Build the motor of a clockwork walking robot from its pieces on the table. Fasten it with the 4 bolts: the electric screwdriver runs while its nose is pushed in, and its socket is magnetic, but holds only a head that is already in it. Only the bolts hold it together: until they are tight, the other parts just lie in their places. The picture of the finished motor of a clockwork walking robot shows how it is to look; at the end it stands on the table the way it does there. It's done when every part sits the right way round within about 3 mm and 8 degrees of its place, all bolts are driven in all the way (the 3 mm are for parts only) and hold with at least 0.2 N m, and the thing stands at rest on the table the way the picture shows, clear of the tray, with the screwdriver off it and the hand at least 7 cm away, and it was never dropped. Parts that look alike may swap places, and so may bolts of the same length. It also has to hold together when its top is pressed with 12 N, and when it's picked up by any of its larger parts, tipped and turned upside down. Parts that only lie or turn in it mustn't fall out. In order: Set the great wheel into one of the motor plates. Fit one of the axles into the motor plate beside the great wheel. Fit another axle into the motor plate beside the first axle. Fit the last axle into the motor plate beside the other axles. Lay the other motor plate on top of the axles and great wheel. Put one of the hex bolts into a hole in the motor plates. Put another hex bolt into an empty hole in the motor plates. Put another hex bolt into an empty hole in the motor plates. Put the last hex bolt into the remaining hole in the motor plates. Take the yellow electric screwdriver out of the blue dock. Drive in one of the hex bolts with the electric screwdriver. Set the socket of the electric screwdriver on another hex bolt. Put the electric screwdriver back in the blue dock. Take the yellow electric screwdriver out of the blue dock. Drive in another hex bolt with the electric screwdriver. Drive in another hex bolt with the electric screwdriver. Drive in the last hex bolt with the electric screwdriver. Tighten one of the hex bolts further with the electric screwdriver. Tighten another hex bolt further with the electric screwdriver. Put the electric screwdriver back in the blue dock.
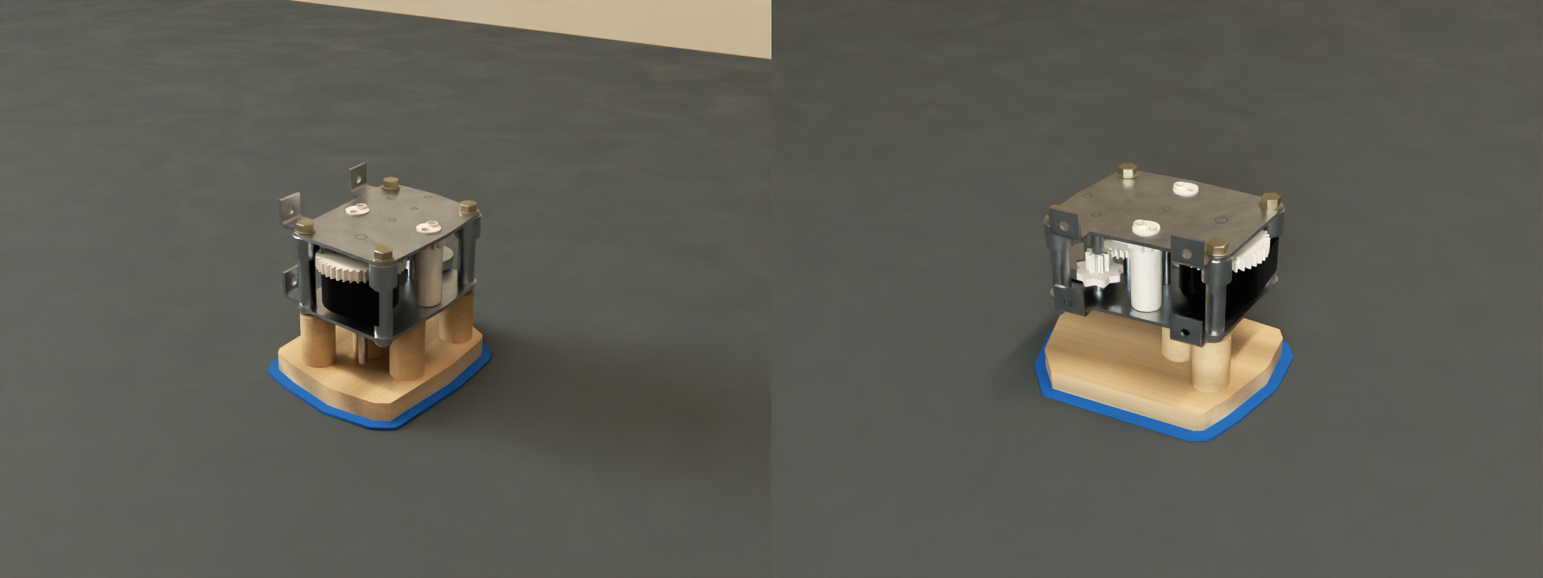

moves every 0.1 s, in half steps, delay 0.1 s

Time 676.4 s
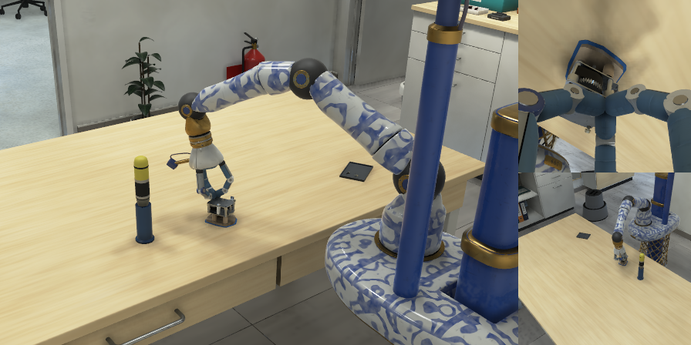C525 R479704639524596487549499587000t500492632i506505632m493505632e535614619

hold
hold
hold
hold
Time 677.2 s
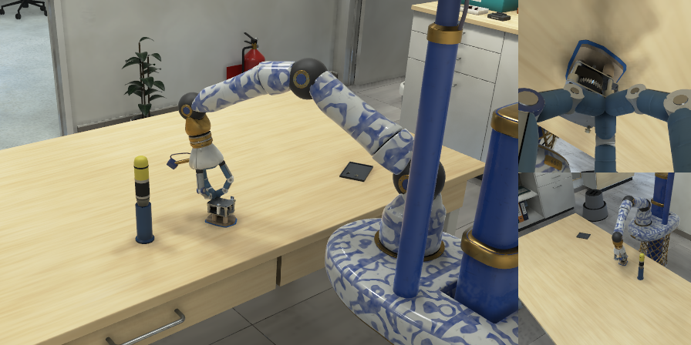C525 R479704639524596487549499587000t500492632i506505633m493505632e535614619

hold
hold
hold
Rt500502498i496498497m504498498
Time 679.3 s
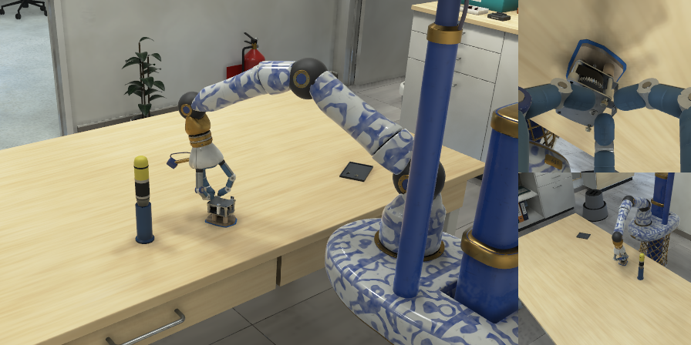C525 R479704639524596487549499587018t500483632i515509633m485508633e535614618

R500496500
R500490500
R500482500t500497500i502501500m498501500
R500472500
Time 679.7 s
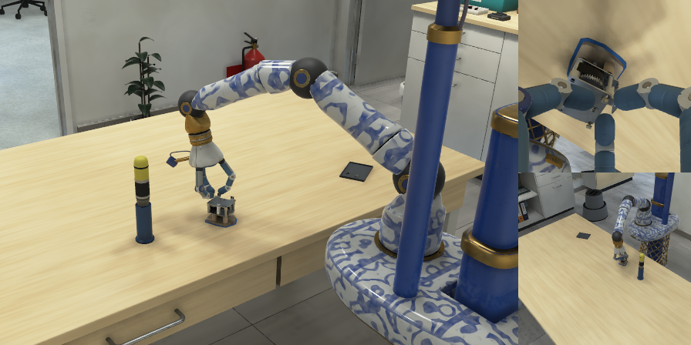C525 R479702639524596487549499587018t500483632i515509633m485509633e535614618

R500468500i502501500m498501500
R500474500
R500484498
hold
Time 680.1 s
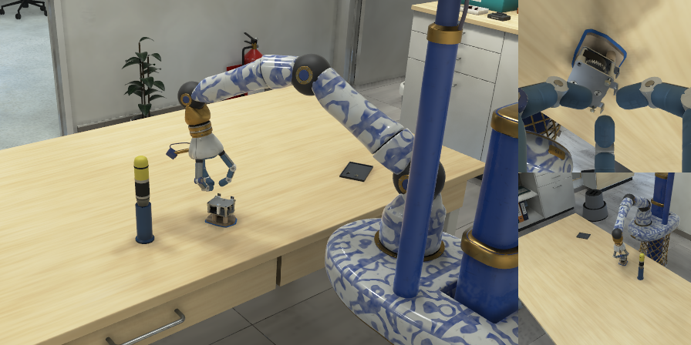C525 R479696639524596487549499587023t500480632i517510633m483510633e536612617

R500498500
hold
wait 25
R504498501
R511498506500502500500
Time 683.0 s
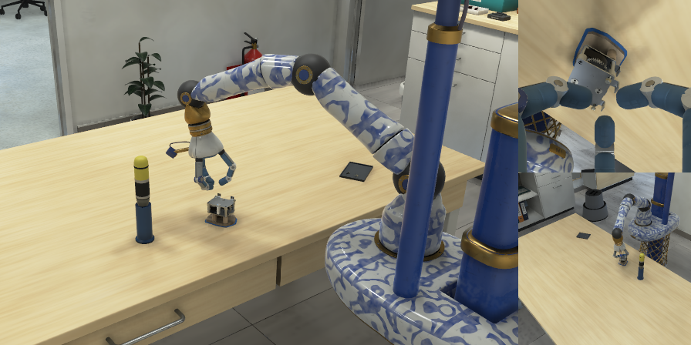C525 R479696639524596487549499587024t500480632i517510633m483510633e536611617

R522500513502504500500t500501500i499500500m501499500
R540500525504508501500t500503499i496498498m504498498
R556498535503512503500t500505498i493496496m507496496
R572498545505514503500t500507497i492495495m508495495
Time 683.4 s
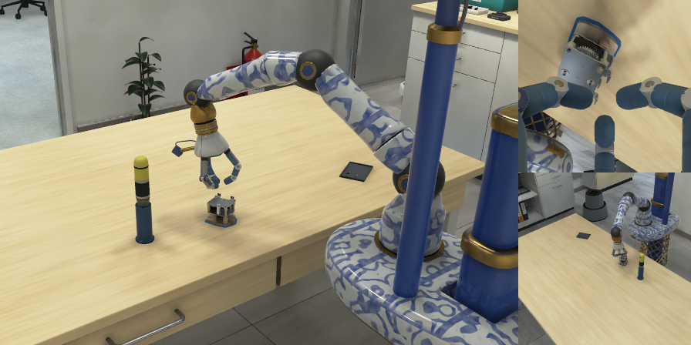C525 R483696642523597488552498585021t500481632i516510633m484509633e539608618

R581500551505516503500t500499501i502501501m498501501
R585498551507516504500t500497502e558460515
R587498552507516504500t500497502i503502503m497502503
R587498552505518503500t500501501
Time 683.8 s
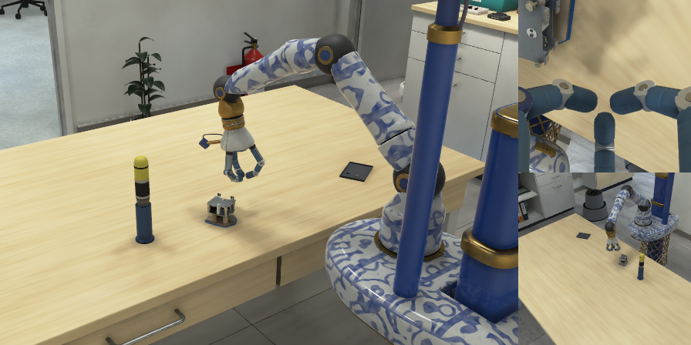C525 R500696653519598490562497579016t500483632i513508631m487508631e551599621

R585500551505518503500
R584500553506518501500
R584500553505518503500
R584500553505516503500
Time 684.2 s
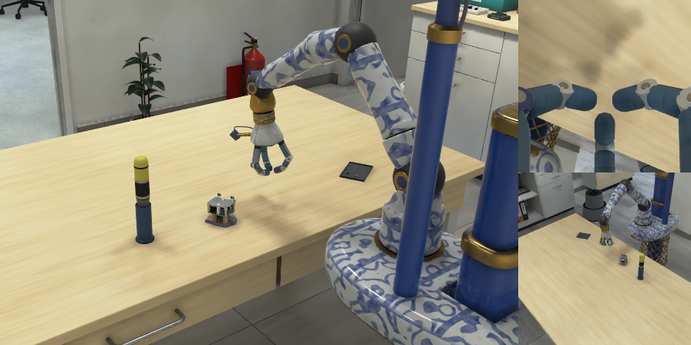C525 R519696664515599492572495570016t500484633i514508632m486508632e561593622

R584498553505516503500t500502500i499499501m501499501
R583500553505516503500t500503499i497498499m503498499
R584500553505518503500t500506496i493496495m507496495
R584500553505518503500t500501500i499500500m501500500
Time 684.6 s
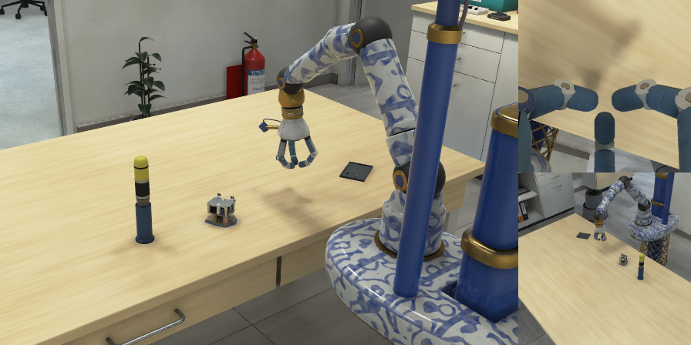C525 R537696675511599494580495560013t500486633i513507633m487507633e570590624

R582500555505518505500t500499501e543500518
R584500553505518505500t500497502m497502503
R587502552505518505500t500499501i501500501m499500501
R585502551505518503500t500502499i497498499m503498499
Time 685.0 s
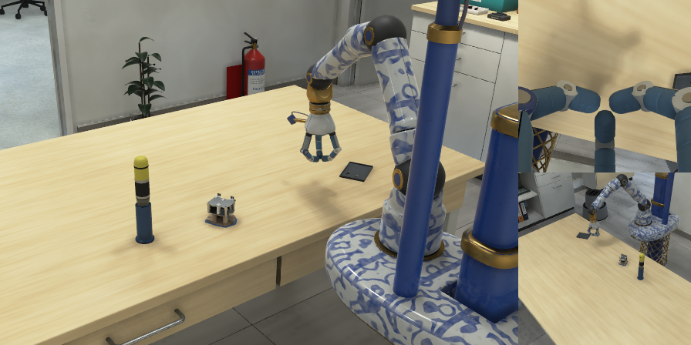C525 R555696687506600496587496548010t500487632i511507632m489507632e579590627

R583502551503516505500t500505497i494496496m506496496
R583502553503516505500t500506497i493495495m508496495
R579508550505516505500t500499501i502501501m498501501
R567524541505514503500
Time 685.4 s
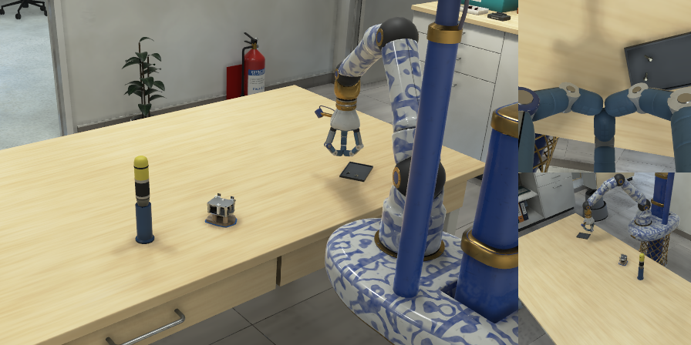C525 R573697698502600498593499537001t500490630i507504630m493504630e587592632

R551542530503512503500
R527556518
R509558506
R500546500i500500501e504520517
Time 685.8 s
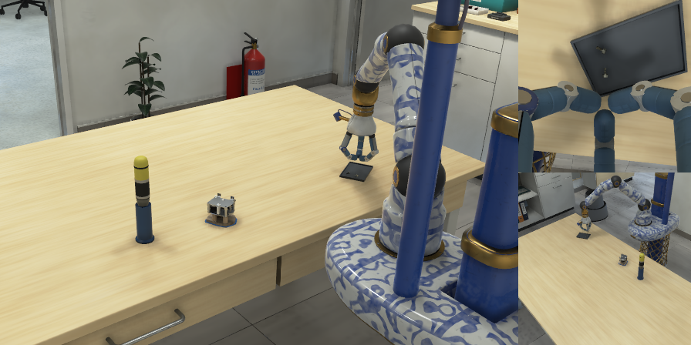C525 R584705705500600500596500529008t500488632i511506632m489506632e591598638

R500528498
R502512500
hold
hold
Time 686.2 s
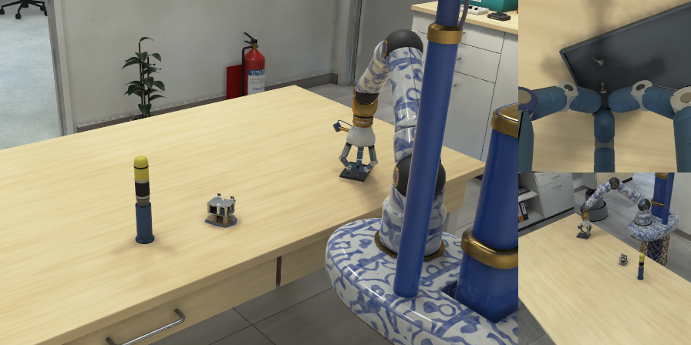C525 R584712705500600500596500529009t500488632i511506633m489506632e592601641

hold
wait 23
R498504498
R498514498500498500500
R500522498
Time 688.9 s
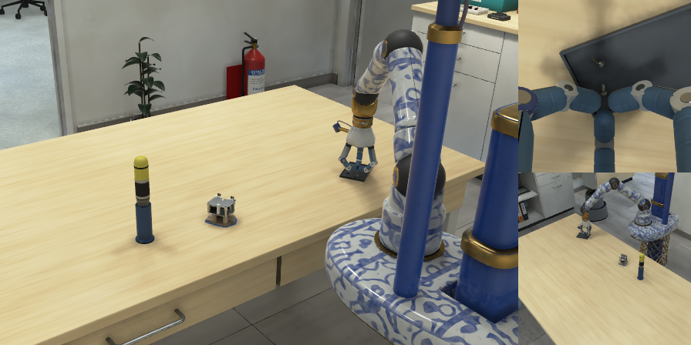C525 R584713705500600500596500529009t500488632i511506633m489506632e592601641

R500524500500498500500
R500518500
R500512500
R500508500
